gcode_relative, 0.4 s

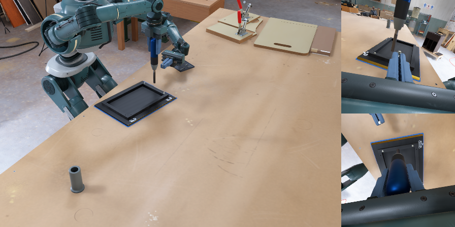R 432 -38 225, 0 -1 -100, 99 -17 0, 35. L 420 71 92, 0 -100 -2, -100 0 0, 2. Base. Camera 1247 -1395 991, -39 72 -58, 88 48 2

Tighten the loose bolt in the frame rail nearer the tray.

T1 G91 G1 X-51.2 Y12.5 Z-14.4 A0.0 B0.0 C0.0 S0.0
T2 G91 G1 X0.0 Y0.0 Z0.0 A0.0 B0.0 C0.0 S4.9
